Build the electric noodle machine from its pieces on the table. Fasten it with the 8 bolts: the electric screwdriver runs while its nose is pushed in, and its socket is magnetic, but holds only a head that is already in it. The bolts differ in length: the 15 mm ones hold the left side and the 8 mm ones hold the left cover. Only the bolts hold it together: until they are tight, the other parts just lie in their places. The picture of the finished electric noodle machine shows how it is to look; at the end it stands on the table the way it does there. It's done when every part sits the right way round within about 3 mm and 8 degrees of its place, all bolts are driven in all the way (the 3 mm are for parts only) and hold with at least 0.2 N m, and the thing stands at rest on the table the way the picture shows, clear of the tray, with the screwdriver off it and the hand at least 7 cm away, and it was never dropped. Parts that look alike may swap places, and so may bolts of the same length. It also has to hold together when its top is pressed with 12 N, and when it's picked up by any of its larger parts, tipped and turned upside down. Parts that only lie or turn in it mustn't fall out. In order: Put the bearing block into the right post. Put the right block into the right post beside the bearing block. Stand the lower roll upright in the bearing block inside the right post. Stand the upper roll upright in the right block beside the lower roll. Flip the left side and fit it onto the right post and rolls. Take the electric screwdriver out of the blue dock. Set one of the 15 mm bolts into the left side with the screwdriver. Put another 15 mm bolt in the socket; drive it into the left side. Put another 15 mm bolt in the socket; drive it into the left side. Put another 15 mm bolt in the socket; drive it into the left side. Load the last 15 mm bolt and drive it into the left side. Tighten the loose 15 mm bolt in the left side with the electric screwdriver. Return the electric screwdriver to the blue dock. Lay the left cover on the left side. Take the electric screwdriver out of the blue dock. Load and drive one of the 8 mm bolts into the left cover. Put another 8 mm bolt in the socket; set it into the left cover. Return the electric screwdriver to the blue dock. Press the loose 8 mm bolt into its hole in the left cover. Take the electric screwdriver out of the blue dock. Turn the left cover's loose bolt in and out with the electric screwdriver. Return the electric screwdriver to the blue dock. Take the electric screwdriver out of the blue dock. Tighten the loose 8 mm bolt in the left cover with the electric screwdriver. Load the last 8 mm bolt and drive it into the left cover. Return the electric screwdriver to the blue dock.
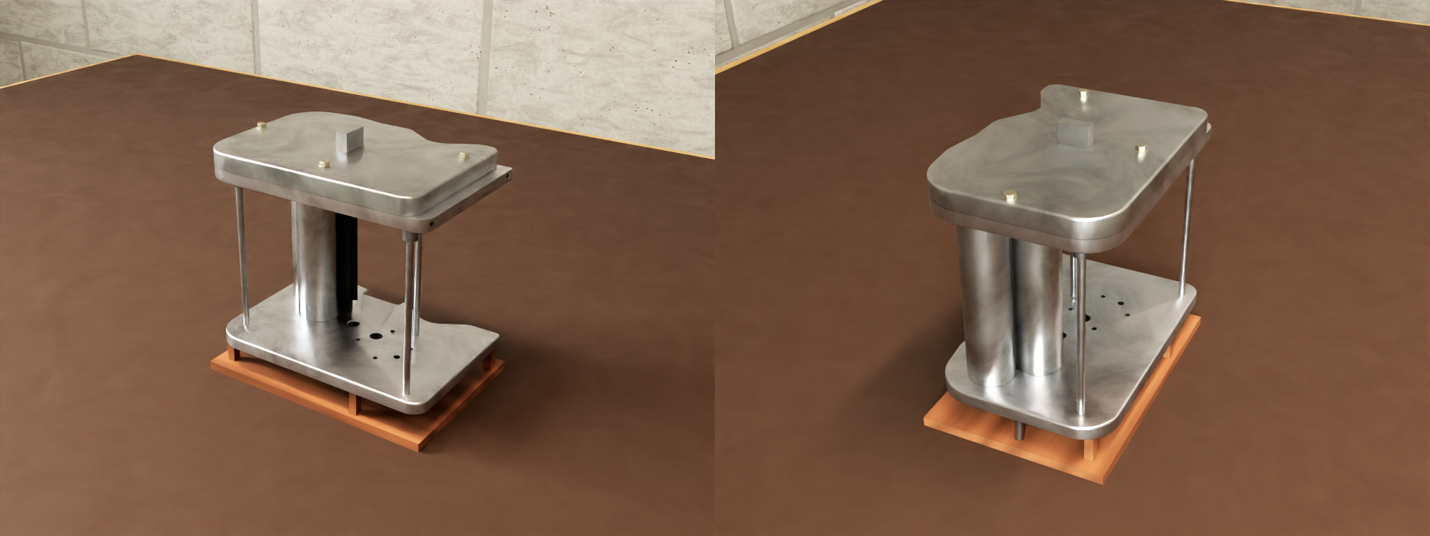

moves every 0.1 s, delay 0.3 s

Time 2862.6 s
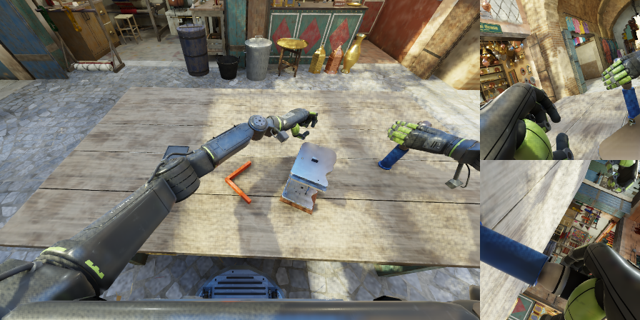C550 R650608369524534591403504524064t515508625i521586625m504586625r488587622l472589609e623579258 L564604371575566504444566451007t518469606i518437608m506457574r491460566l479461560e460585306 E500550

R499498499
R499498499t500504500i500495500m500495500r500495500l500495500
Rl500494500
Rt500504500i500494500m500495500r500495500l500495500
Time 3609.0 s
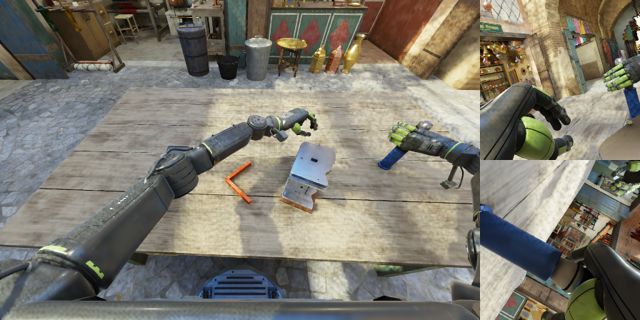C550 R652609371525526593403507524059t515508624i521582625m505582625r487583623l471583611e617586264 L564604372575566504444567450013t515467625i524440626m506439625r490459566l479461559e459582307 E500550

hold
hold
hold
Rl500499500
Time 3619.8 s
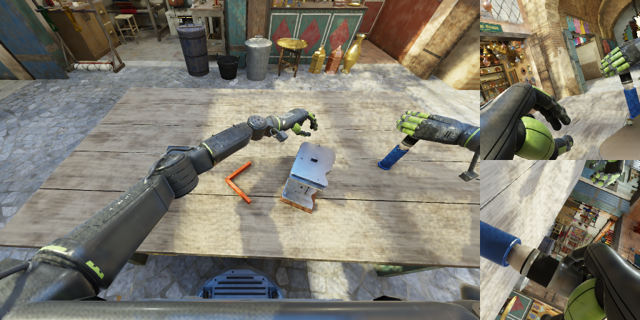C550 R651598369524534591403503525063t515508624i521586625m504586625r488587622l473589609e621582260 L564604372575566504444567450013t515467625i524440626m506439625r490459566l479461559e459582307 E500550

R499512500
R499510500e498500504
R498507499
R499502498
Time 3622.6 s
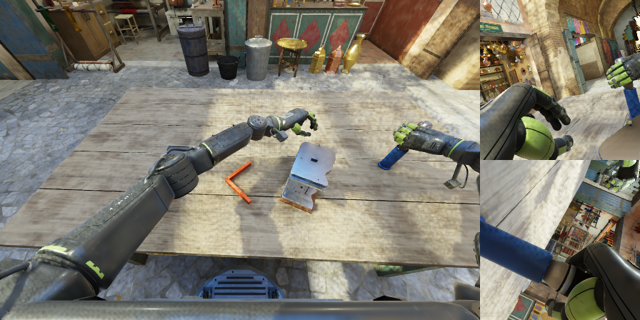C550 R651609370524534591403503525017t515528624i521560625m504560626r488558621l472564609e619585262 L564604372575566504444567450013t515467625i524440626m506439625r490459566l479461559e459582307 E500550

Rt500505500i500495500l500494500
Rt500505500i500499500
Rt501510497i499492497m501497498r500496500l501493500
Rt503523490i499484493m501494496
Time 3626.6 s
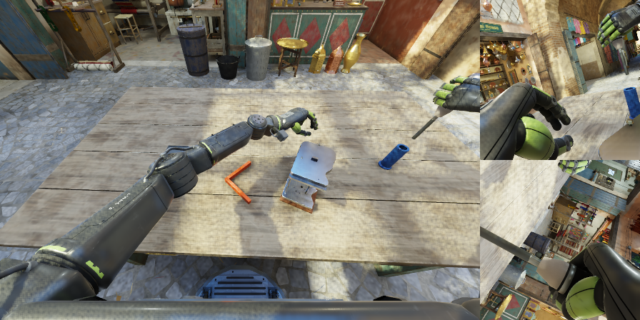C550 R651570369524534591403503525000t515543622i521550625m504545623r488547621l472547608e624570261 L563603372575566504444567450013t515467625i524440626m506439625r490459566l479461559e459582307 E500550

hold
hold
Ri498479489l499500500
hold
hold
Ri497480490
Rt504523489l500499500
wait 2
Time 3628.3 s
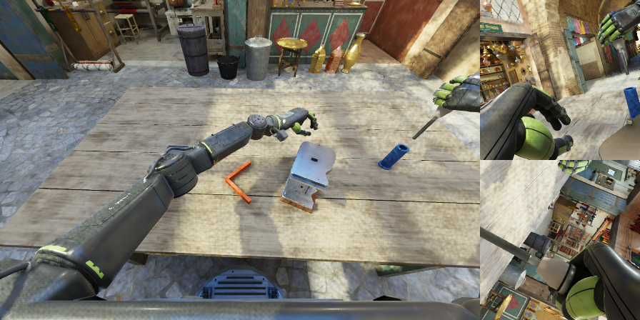C550 R651570369524534591403503525000t516542622i522550625m504545623r488547621l472547609e624570261 L563603372575566504444567450013t515467625i524440626m506439625r490459566l479461559e459582307 E500550

hold
hold
hold
hold
hold
Rl501499499
hold
Ri497479489
hold
Rt504523490l499500500
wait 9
Rl499500500
hold
hold
hold
hold
hold
hold
hold
hold
Rt504522491
hold
hold
Rt504523490
hold
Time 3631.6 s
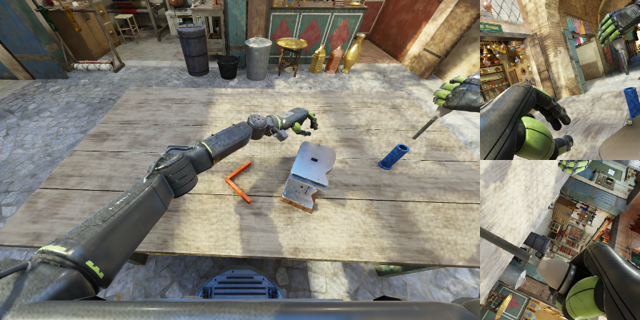C550 R651570369524534591403503525000t515542622i521550625m504545623r488547621l472547608e624570261 L563603372575566504444567450013t515467625i524440626m506439625r490459566l479461559e459582307 E500550

hold
R496497497
R491497497500502499500
R483495495500505499500
R472494493500508500500
R463492490500510500500
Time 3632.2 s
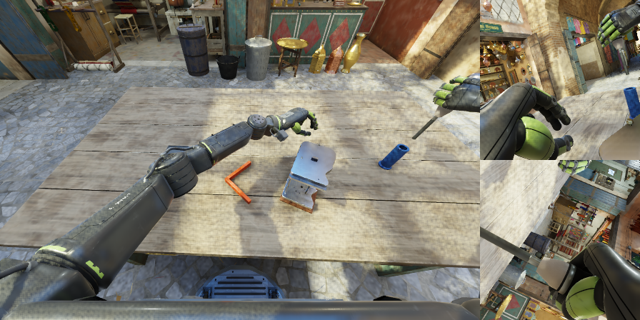C550 R651570369524534591403503525000t515542622i521550625m504544623r488547621l472547608e624570261 L563603372575566504444567450013t515467625i524440626m506439625r490459566l479461559e459582307 E500550

R457492488500512500500e513471460
R457492489500512500500i498478489
R461494492500509500500
R469496495500507500500e502460491
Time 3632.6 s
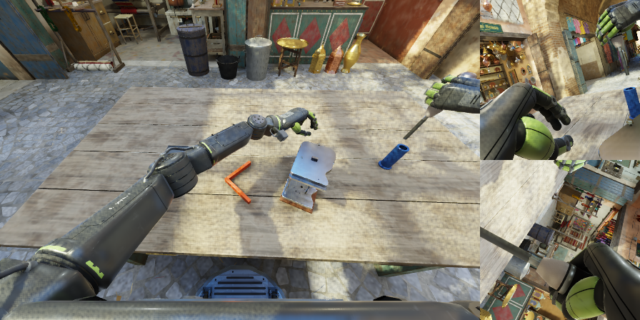C551 R640567364536534587407503537000t515542622i521550625m504544623r488547621l472547608e632564241 L565602368575566505445567450013t515467625i524440626m506439625r490459566l479461559e460581303 E500550

R473497495500506501500i498478488e500473497 Le504498498
R472496495500506501500
R470499493500508501500
R470492493501509501500
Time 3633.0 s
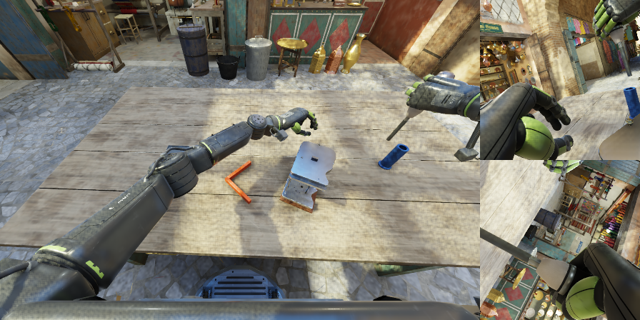C550 R626567364547533582413504549000t515542622i521550625m504544623r488547621l472547608e631550239 L563603372575566504444567450013t515467625i524440626m506439625r490459566l479461559e460582307 E500550

R468494493500509501500
R460492493500511500500
R452491492501513500500l499499500
R449490491501514501500
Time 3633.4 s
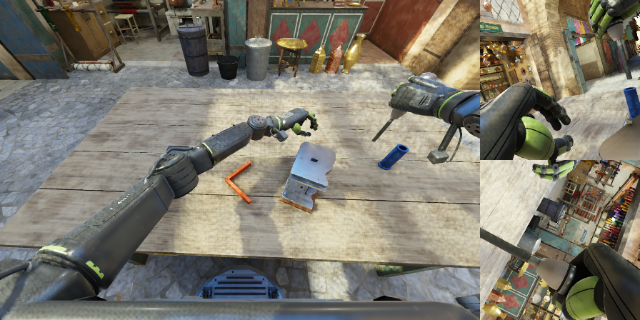C550 R615567362556533576419503558000t515542622i521549625m504544623r488547621l472547608e631546240 L564604372575566504444567450013t515467625i524440626m506439625r490459566l479461559e459582307 E500550

R450491490501514501500
R453492490501513500500e469459546
R457493491500513500500
R466498493500511501500e469479539
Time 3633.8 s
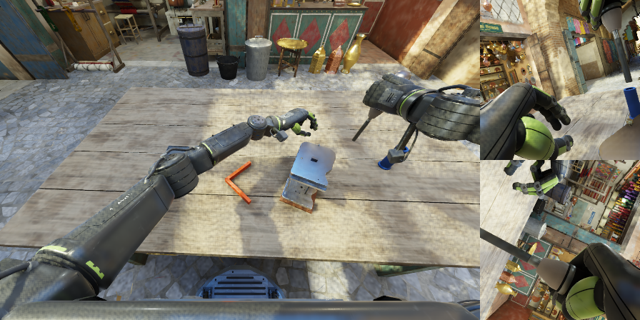C550 R597564359568533565430503572000t515542622i521549625m504544623r488547621l472547608e626530251 L564604372575566504444567450013t515467625i524440626m506439625r490459566l479461559e459582307 E500550

R474502495500508501500
R485506497
R493506498500502500500
R497506498
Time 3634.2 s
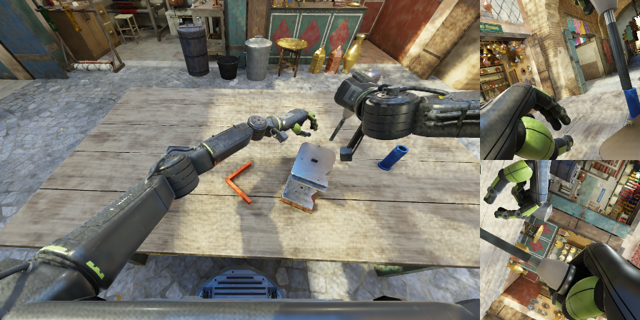C550 R580564352579532553444502583000t515542622i521549625m504544623r488547621l472547608e614516268 L564605369575566504445567450013t515467625i524440626m506439625r490459566l479461559e460583304 E500550

R498504498
hold
hold
hold
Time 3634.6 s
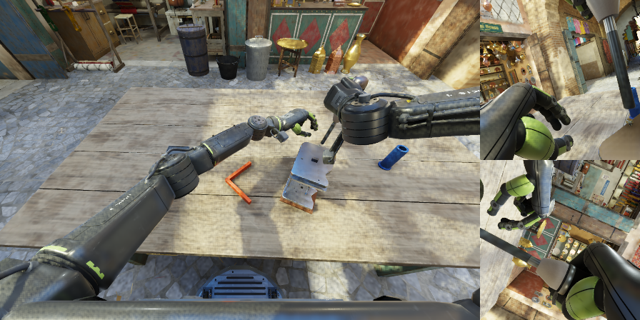C550 R576566354581532549448502585000t515542622i521549625m504544623r488547621l472547608e608514276 L564604372575566504444567450013t515467625i524440626m506439625r490459566l479461559e460582307 E500550

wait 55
Ri498478488
hold
hold
hold
hold
hold
Ri498478488
hold
hold
Rl498498500
hold
hold
Rl499498499
hold
hold
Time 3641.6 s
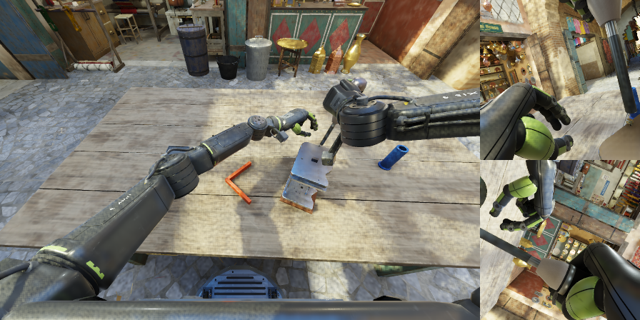C550 R575567354581532549448502585000t515542623i521549625m504544623r488547621l472547608e608514276 L564604372575566504444567450013t515467625i524440626m506439625r490459566l479461559e460582307 E500550

Rt504523490
hold
hold
hold
hold
hold
hold
hold
hold
hold
hold
hold
Rl498498500
hold
hold
Rl498498499
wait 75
Ri498477487
hold
hold
hold
hold
hold
hold
hold
hold
hold
hold
hold
hold
hold
hold
hold
Rl497498500
hold
hold
hold
hold
Rl498497499
hold
hold
hold
hold
hold
hold
hold
hold
hold
hold
hold
hold
hold
Ri498478488
hold
hold
hold
Rl498497499
hold
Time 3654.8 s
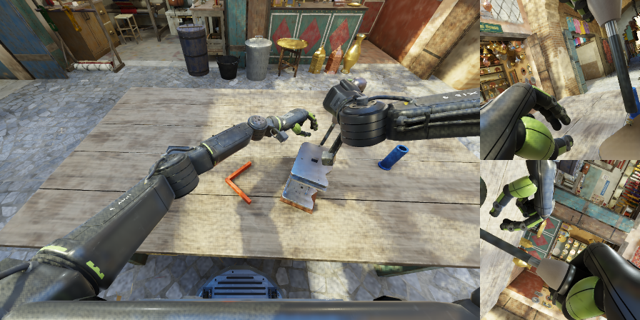C550 R575567354581532549448502585000t515542623i521549625m504544623r488547621l472547608e608514276 L564604372575566504444567450013t515467625i524440626m506439625r490459566l479461559e460582307 E500550

hold
R498499498
R497500498501500500500
R497501498502500500500
R497501499
R498499499501500501500
hold
R499498498
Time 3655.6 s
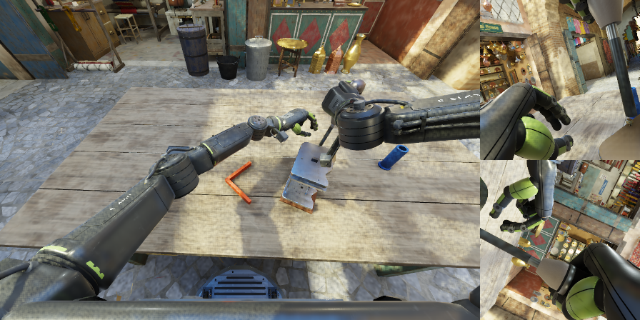C550 R575568354581531550448500585000t515542623i521549625m504544623r488547621l472547608e608515277 L564604372575566504444567450013t515467625i524440626m506439625r490459566l479461559e460582307 E500550

hold
hold
hold
hold
hold
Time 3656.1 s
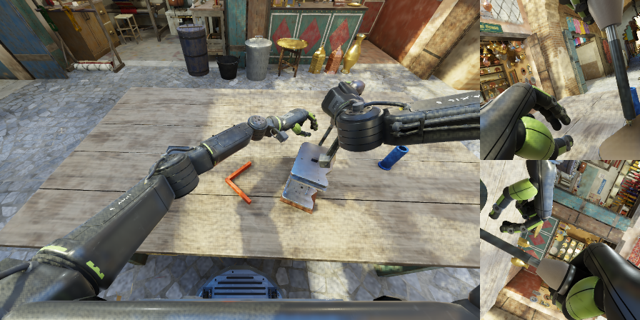C550 R575568354581531550448499585000t515542622i521549625m504544623r488547621l472548608e608515277 L564604372575566504444567450013t515467625i524440626m506439625r490459566l479461559e460582307 E500550

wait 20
Rl497498500
hold
hold
hold
Rl498497499
hold
hold
hold
Rl498498499
hold
hold
hold
hold
hold
hold
Rm501496498
hold
hold
hold
hold
Rl499498500
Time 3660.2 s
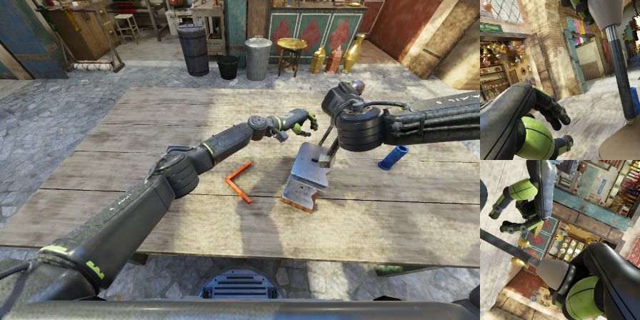C550 R575568354581531550448499585000t515542623i521549625m506545623r488547621l472548608e608515277 L564604372575566504444567450013t515467625i524440626m506439625r490459566l479461559e460582307 E500550

hold
hold
hold
hold
hold
hold
hold
Rt503523490l499498499
hold
hold
hold
hold
Rl498499500
hold
hold
hold
hold
hold
hold
hold
hold
hold
hold
hold
hold
hold
hold
hold
hold
hold
hold
hold
hold
hold
hold
hold
hold
Rt502523490
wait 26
R498498500
hold
hold
R499498498
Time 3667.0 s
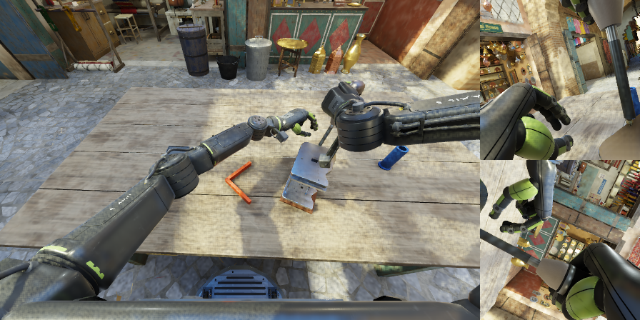C550 R575568354581531550448499585000t515541623i521549625m506544623r488547621l472547608e608515277 L564604372575566504444567450013t515467625i524440626m506439625r490459566l479461559e460582307 E500550

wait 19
R499498499
R499497499500501500500
hold
R499498499500500500500
hold
hold
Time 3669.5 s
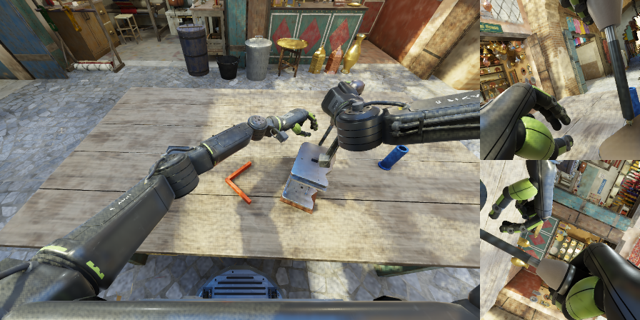C550 R575568354581531549448499586000t515541623i521549625m506544623r488547621l472547608e607515278 L564604372575566504444567450013t515467625i524440626m506439625r490459566l479461559e460582307 E500550

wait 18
R498498499
hold
hold
hold
hold
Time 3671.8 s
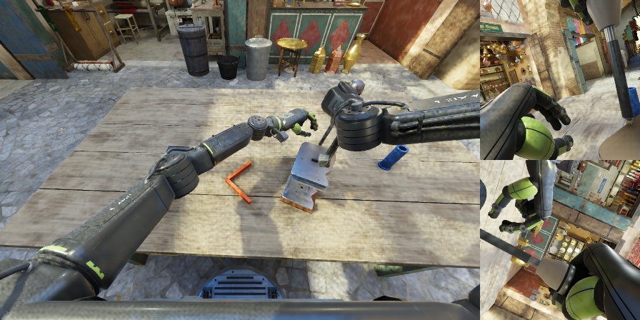C550 R575568354581531549448499586000t515541623i521549625m506544623r488547621l472547608e607515278 L564604372575566504444567450013t515467625i524440626m506439625r490459566l479461559e460582307 E500550

hold
hold
hold
hold
Rt501523490
hold
hold
hold
hold
hold
hold
hold
hold
hold
hold
hold
hold
hold
hold
R498498498
hold
R499498498
R499498498
hold
hold
hold
hold
hold
hold
hold
hold
hold
hold
hold
hold
hold
hold
hold
hold
hold
hold
hold
hold
hold
hold
Rl498498500
hold
hold
hold
hold
hold
hold
hold
hold
hold
hold
hold
hold
hold
hold
hold
hold
hold
hold
Rl499498499
hold
hold
hold
hold
hold
hold
hold
hold
hold
hold
hold
hold
Rl498498500
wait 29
R498499498
hold
hold
hold
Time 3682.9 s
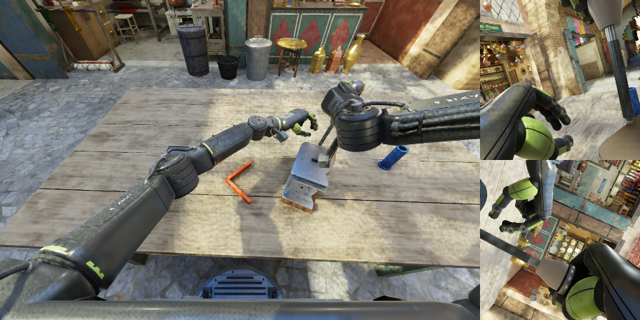C550 R575568354581531549448499586000t515541623i521549625m506544623r488547621l472547608e607515278 L564604372575566504444567450013t515467625i524440626m506439625r490459566l479461559e460582307 E500550

hold
hold
hold
hold
Rl499498499
hold
hold
hold
hold
hold
hold
Rl498498500
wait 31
R498497499
hold
hold
R499498499
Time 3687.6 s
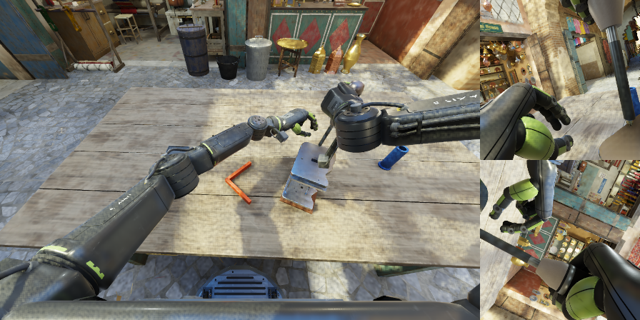C550 R574568354581531549448499586000t515541623i521549625m506544623r488547621l472547608e607515278 L564604372575566504444567450013t515467625i524440626m506439625r490459566l479461559e460582307 E500550

hold
hold
hold
hold
hold
hold
hold
hold
hold
hold
hold
hold
hold
hold
hold
hold
hold
hold
hold
hold
hold
Rl498498499
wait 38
Rl497498500
hold
hold
hold
Rl498497499
hold
hold
Rl498498499
hold
hold
hold
hold
hold
hold
R499499499 L499500498
R499501499e502506499 L499501498
L499501499
hold
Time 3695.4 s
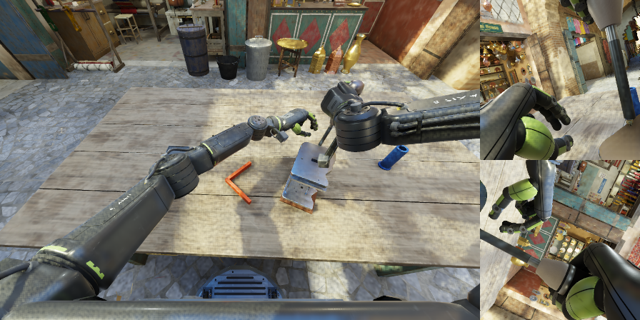C550 R574568354581531549448499586000t515541623i521549625m506544623r488547621l472548608e607515278 L564604372575566504444567450013t515467625i524440626m506439625r490459566l479461559e460582307 E500550

hold
Rl499498500
R498499498
hold
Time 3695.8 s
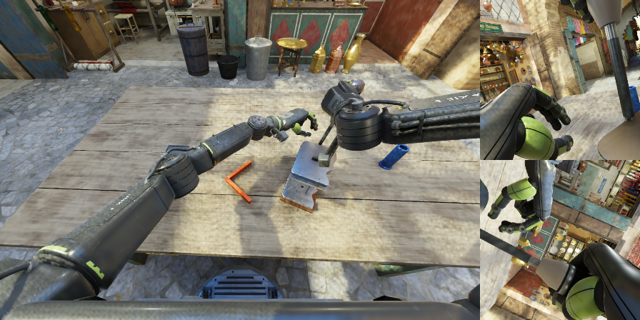C550 R574567354581531549448499586000t515541623i521549625m506544623r488547621l472548608e608515278 L564604372575566504444567450013t515467625i524440626m506439625r490459566l479461559e460582307 E500550

hold
R499499499
hold
hold
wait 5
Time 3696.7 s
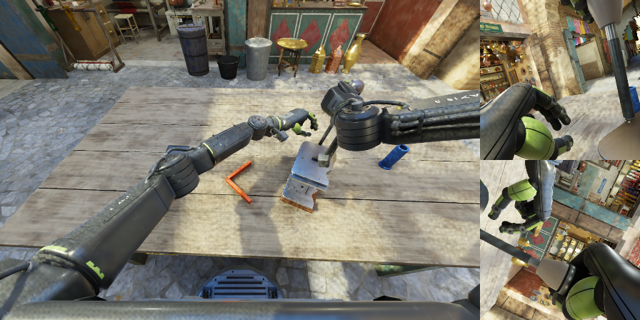C550 R574568354581531549448499586000t515541623i521549625m506544623r488547621l472547608e608515278 L564604372575566504444567450013t515467625i524440626m506439625r490459566l479461559e460582307 E500550

hold
hold
hold
hold
hold
Rl499498499
hold
hold
hold
Rl498499500
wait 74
R499500499 L499499498
L499500498
hold
hold
hold
hold
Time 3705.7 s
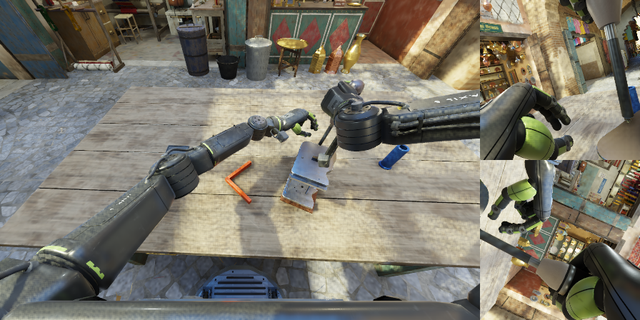C550 R574568354581531549448499586000t515541623i521549624m506544623r488547621l472547608e608515278 L564604372575566504444567450013t515467625i524440626m506439625r490459566l479461559e460583307 E500550

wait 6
R499500499
L498499499
R499501499
L499499499
hold
hold
hold
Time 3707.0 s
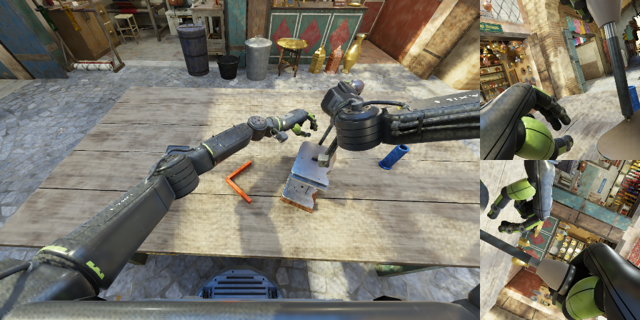C550 R574568354581531549448499586000t515541623i521549624m506544623r488547621l472547608e608515278 L564605372575566504444567450013t515467625i524440626m506439625r490459566l479461559e460583307 E500550

Rl499498500
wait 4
L499499499
R499501499
Rt502523490 L499500499
hold
hold
hold
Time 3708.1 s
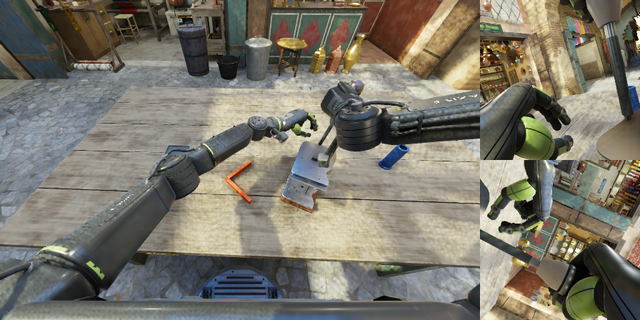C550 R574568354581531549448499586000t515541623i521549624m506544623r488547621l472547608e608515278 L564605372575566504444567450013t515467625i524440626m506439625r490459566l479461559e460583307 E500550

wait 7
R499501499
R499502499 L499499499
hold
hold
Rt501523490i497477487l501501501
hold
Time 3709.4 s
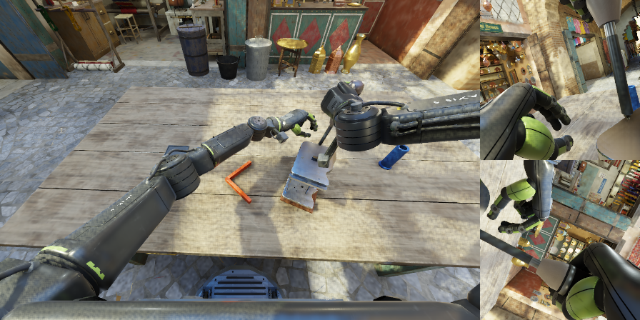C550 R574568354581531549448499586000t515541623i521549624m506544623r488547621l472547608e608515278 L564605372575566504444567450013t515467625i524440626m506439625r490459566l479461559e461583307 E500550

Rl501500500
Ri497478488
Rt502523490 L498499499
hold
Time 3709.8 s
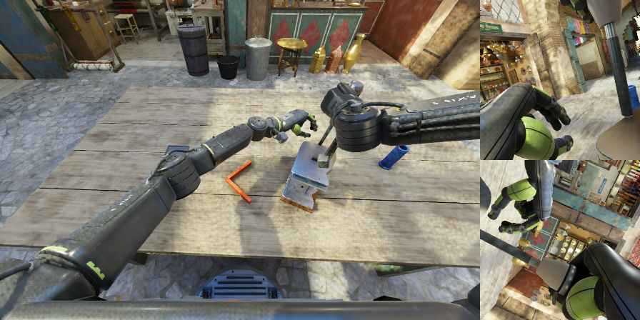C550 R575569354581531549448499586000t515541623i521548624m506544623r488547621l472548609e608516278 L564605372575566504444567450013t515467625i524440626m506439625r490459566l479461559e461583307 E500550

hold
hold
R498499499 L499497499
R498498499
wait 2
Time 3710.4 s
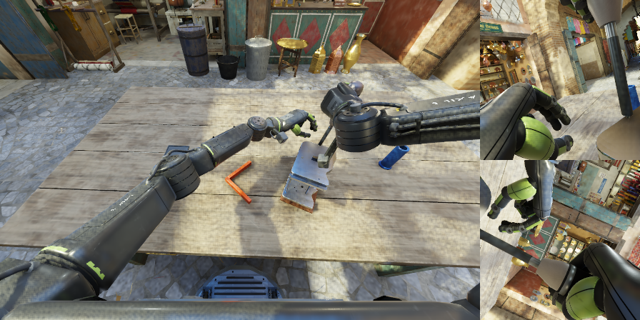C550 R574569354581531549448499586000t515541623i521548625m506544623r488547621l473547608e607516279 L564605372575566504444567450013t515467625i524440626m506439625r490459566l479461559e461583307 E500550

hold
hold
hold
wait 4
Rl500499500
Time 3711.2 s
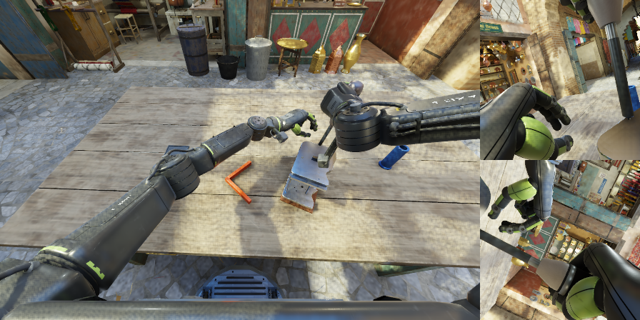C550 R574568354581531549448499586000t515541623i521548625m506544623r488547621l472546609e607515278 L564605372575566504444567450013t515467625i524440626m506439625r490459566l479461559e460583307 E500550

Ri497478488
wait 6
Rt503523490
hold
hold
hold
hold
Ri497479488
Rl501499499
hold
hold
hold
Rl499500500
hold
hold
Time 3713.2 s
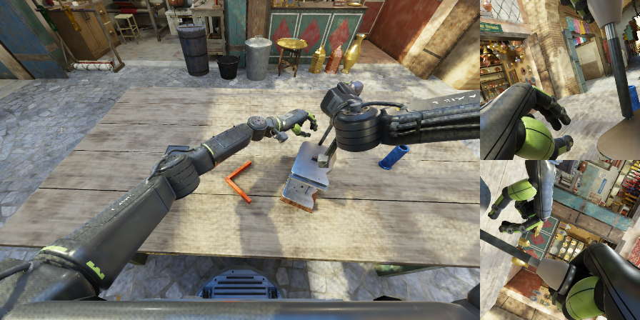C550 R574568354581531549448499586000t515541623i521548624m506544623r488547621l473546608e607515279 L564605372575566504444567450013t515467625i524440626m506439625r490459566l479461559e460583307 E500550

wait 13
Ri497480489
hold
hold
hold
Rl500499500
hold
hold
hold
hold
hold
hold
Rl499499499
hold
hold
hold
hold
hold
hold
Rt504524489
hold
hold
Rt504523490
hold
hold
hold
hold
hold
Rl498499500
hold
hold
hold
hold
hold
hold
hold
hold
hold
hold
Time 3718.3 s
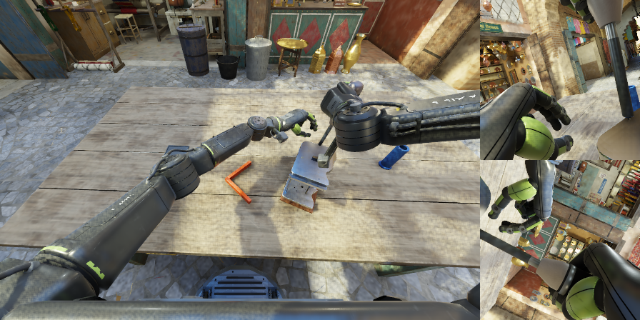C550 R574568354581531549448499586000t515541623i521548624m506544623r488547621l473546608e607515278 L564605372575566504444567450013t515467625i524440626m506439625r490459566l479461559e460583307 E500550

hold
hold
hold
Ri497481490
Rl499498499
hold
Rt503523490i497479489l500502501
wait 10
R500499498500504501500
R501499497499508501500
R500499497499507501500i497478488
hold
R499499498500501500500 L499498498
